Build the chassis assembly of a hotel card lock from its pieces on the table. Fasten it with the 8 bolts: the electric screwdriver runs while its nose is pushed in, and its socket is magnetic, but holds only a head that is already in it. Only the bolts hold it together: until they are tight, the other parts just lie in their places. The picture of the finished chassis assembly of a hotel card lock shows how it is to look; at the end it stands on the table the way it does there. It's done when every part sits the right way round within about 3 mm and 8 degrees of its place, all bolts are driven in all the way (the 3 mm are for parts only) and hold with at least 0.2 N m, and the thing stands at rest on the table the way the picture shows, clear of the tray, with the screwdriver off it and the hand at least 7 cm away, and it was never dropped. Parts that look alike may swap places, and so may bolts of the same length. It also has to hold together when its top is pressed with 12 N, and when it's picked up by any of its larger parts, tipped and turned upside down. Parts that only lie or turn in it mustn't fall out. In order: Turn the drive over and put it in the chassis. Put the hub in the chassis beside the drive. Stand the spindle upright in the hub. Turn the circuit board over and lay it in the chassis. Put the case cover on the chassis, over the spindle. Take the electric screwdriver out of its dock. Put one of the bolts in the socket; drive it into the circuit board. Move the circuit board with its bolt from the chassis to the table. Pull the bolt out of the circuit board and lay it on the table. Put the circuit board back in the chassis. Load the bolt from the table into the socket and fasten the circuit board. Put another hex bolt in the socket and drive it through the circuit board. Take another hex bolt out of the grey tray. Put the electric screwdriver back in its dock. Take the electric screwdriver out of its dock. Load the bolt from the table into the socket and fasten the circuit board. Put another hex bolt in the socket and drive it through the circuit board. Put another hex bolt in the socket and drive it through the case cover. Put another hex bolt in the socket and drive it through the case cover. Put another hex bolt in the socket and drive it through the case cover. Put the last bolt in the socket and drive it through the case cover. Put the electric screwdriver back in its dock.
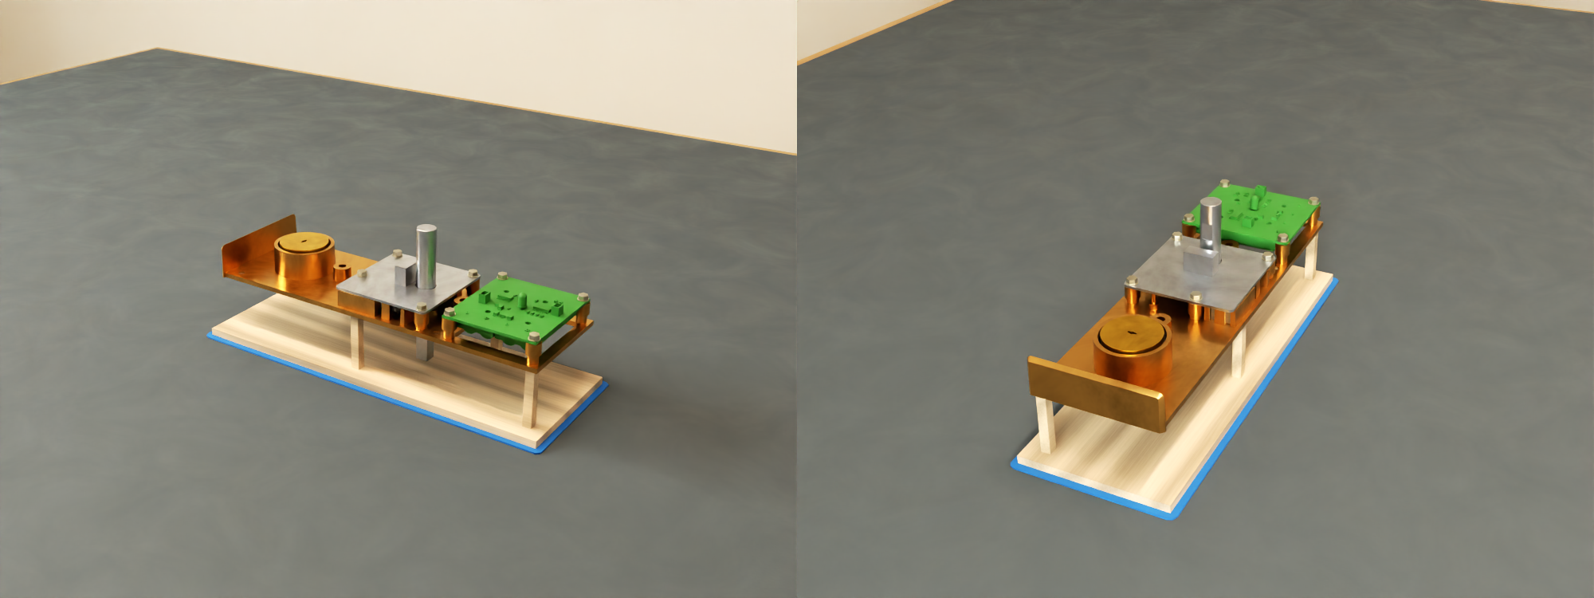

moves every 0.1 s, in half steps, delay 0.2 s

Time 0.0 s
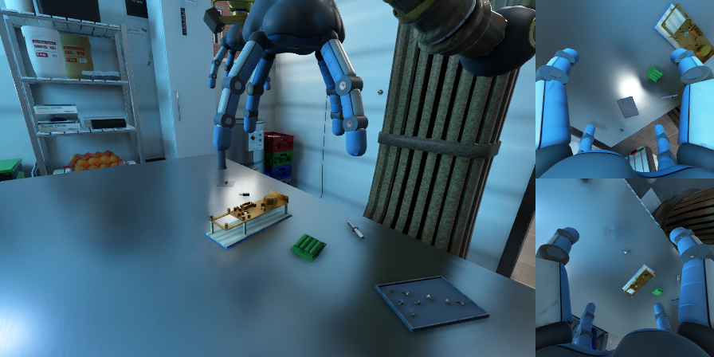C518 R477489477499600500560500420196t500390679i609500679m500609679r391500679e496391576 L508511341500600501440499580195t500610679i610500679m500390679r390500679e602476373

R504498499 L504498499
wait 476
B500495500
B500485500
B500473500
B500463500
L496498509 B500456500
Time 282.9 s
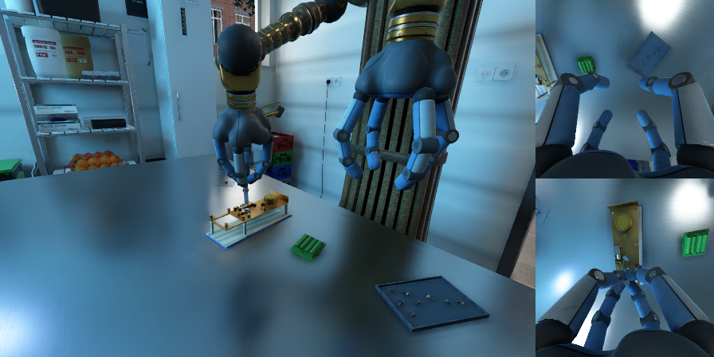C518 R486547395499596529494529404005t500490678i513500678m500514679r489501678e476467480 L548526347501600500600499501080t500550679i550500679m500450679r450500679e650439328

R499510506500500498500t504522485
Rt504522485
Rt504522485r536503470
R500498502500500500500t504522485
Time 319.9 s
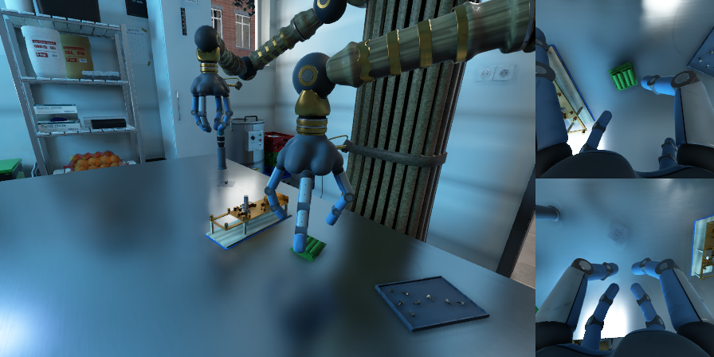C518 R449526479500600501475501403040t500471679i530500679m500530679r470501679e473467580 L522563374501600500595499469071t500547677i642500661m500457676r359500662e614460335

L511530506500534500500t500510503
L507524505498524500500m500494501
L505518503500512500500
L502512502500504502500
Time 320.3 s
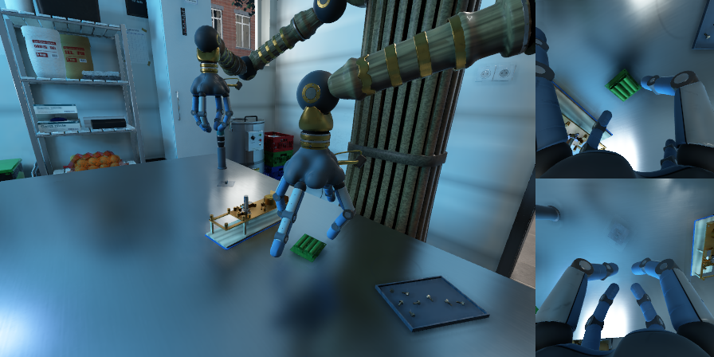C518 R449526479500600501475501403040t500471679i530500679m500530679r470501679e473467580 L524569376501600499581499442087t500554679i645500658m500447679r355500658e612459335

hold
L504500499
hold
hold
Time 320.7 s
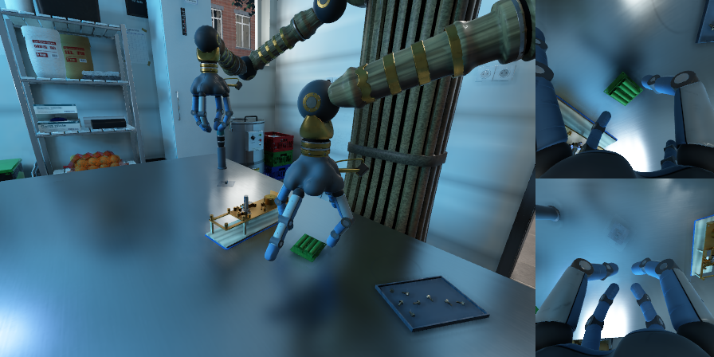C518 R449526479500600501475501403040t500471679i530500679m500530679r470501679e473467580 L524572376500600499579499439088t500554679i646500658m500446679r355500658e612460336

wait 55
L502502502
L502510502
L500520502
L500526502
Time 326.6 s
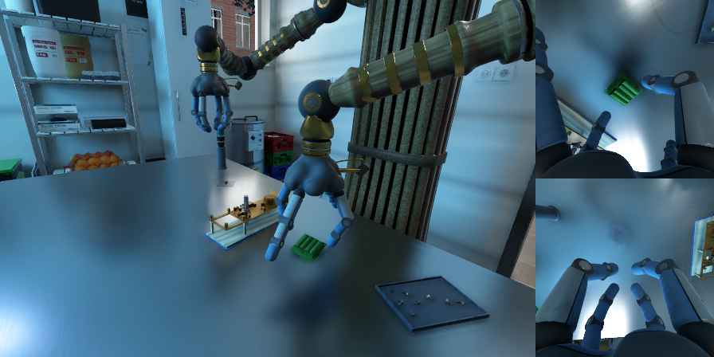C518 R449526479500600501475501403040t500471679i530500679m500530679r470501679e473467580 L525572376500600499579499439088t500554679i646500658m500446679r355500658e612461336

L500528502500498500500e487512507
L500522502
L502514500500500500500
L502510500
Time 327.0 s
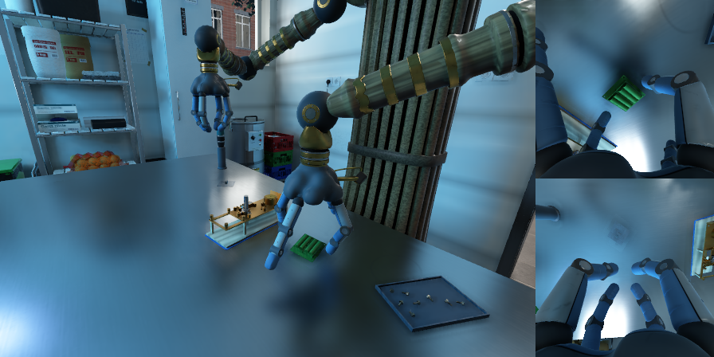C518 R449526479500600501475501403040t500471679i530500679m500530679r470501679e473467580 L524578376501600499580499440088t500554679i646500658m500446679r355500658e610463337

L502506500
hold
hold
hold
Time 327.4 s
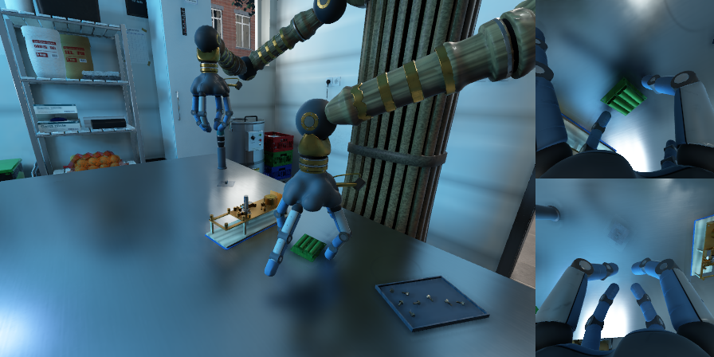C518 R449526479500600501475501403040t500471679i530500679m500530679r470501679e473467580 L524580376501600499580499439088t500554679i646500658m500446679r355500658e610464338

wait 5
Lt500496500m500503500
Lt500495500m500505500
Lt500495500
Lt500495500m500505500
Lt500495500m500505500
Lt500495500m500505500
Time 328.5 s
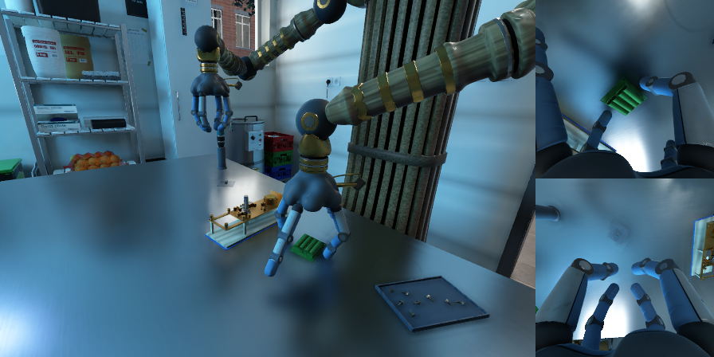C518 R449526479500600501475501403040t500471679i530500679m500530679r470501679e473467580 L524580376501600499580499439078t500549679i646500658m500451679r355500658e610464338

Lt500495500m500505500
Lt500495500m500505500
Lt500495500m500505500
Lt500495500m500505500
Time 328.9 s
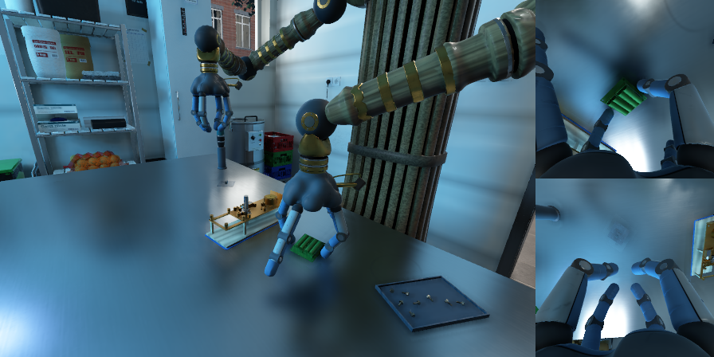C518 R449526479500600501475501403040t500471679i530500679m500530679r470501679e473467580 L524580376501600499580499439066t500542679i646500658m500457679r355500658e610464338

Lt500495500m500505500
Lt500495500m500505500
Lt500499500m500501500
Lt500496498i499500501m500506498r501500501
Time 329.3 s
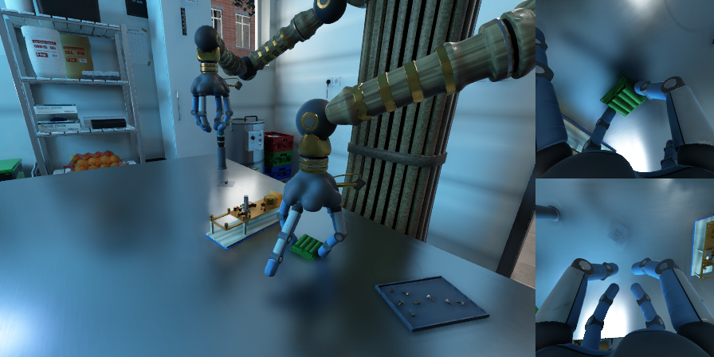C518 R449526479500600501475501403040t500471679i530500679m500530679r470501679e473467580 L524580376501600499580499439055t500536679i646500658m500462679r355500658e610464338

Lt500492496i493500506m500512495r505500504
Lt500489495m500516493r507500506
Li492500506r508500506
Li492500506r508500506
